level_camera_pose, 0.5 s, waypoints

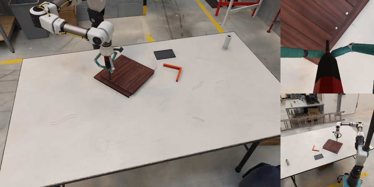R -189 917 981, -4 100 0, -52 -2 -85, 18, tips 0 -14 167, 14 8 166, -14 8 166. Base. Camera 1783, 1 76 66, 100 -1 0
R453729495496600500448498415018t500500500i500500500m500500500 B500500500

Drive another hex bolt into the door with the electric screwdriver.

R453730495495600501448499415003t500509495i483494490m519492488
